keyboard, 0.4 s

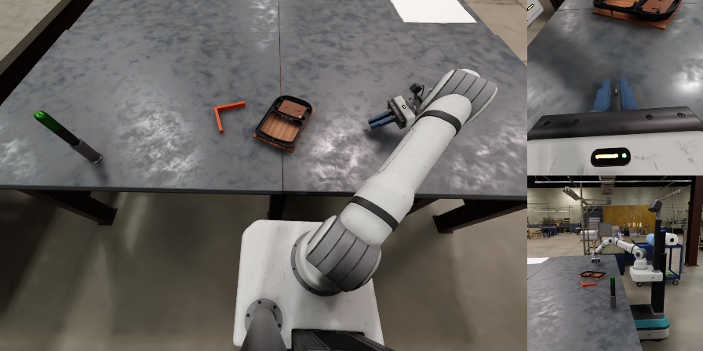R 423 619 564, -86 49 -13, -14 2 99, 14. Base. Camera 658, 0 88 48, 100 0 0

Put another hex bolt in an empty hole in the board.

> d1 f9 j1
